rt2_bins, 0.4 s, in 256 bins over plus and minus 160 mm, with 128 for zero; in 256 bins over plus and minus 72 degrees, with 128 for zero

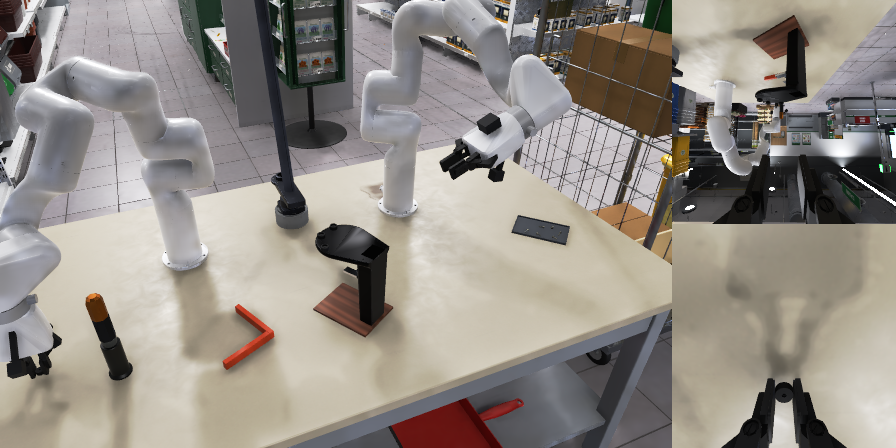R 371 -669 39, 0 0 -100, 0 -100 0, 18. L 445 259 345, -1 -91 -42, 100 -1 0, 28. Camera 1282 -328 856, -78 29 -55, 36 93 -3

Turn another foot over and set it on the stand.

0 130 140 175 139 128 128 221 127 63 142 93 128 128 175
